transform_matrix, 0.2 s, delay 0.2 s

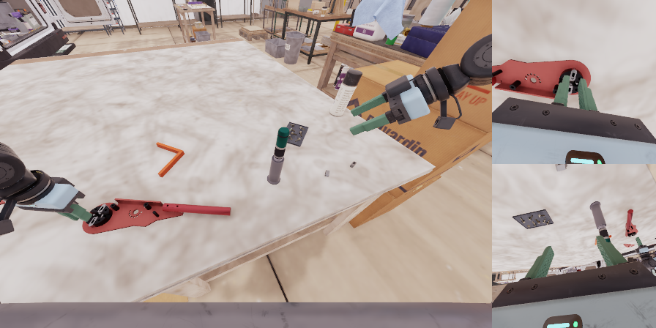R 584 -293 232, 27 60 -75, -91 41 0, 82. L 393 439 65, 0 0 -100, 7 100 0, 18. Base. Head 0 49. Camera 212 0 483, 65 0 -76, 0 -100 0
right matrix: -0.311 -0.911 0.271 0.584 -0.685 0.412 0.600 -0.293 -0.659 0.001 -0.752 0.232; gripper: 0.082
left matrix: -0.997 0.071 -0.003 0.393 0.071 0.997 0.000 0.439 0.003 0.000 -1.000 0.065; gripper: 0.018
base: 0.000 0.000 0.000
head: 0.000 0.857

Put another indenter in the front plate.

right matrix: -0.311 -0.911 0.271 0.585 -0.685 0.412 0.600 -0.293 -0.659 0.001 -0.752 0.147; gripper: 0.060
head: 0.003 0.857
